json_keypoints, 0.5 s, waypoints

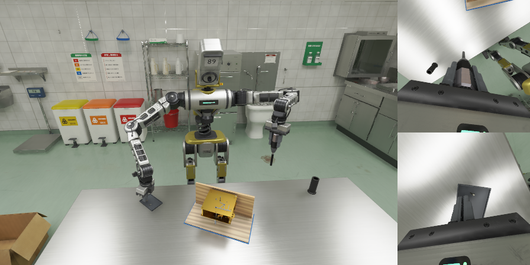R 411 -400 788, -8 -15 -99, -90 44 1, 3. L 429 300 1113, -1 1 -100, -77 -64 0, 33. Base. Camera 1336 -185 1650, -89 9 -44, 10 99 0
{"right": {"points": [421.1, -381.7, 906.2, 421.6, -404.6, 787.8, 401.3, -394.7, 788.0]}, "left": {"points": [429.5, 299.7, 1233.3, 408.7, 283.3, 1113.3, 449.0, 317.2, 1113.2]}, "base": [0.0, 0.0, 0.000]}

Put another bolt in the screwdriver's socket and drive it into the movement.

{"right": {"points": [417.7, -389.4, 896.2, 426.1, -399.4, 776.3, 403.3, -388.3, 776.4]}, "left": {"points": [429.4, 299.6, 1234.1, 412.5, 286.5, 1114.1, 445.2, 314.0, 1114.1]}, "base": [0.0, -0.1, 0.000]}
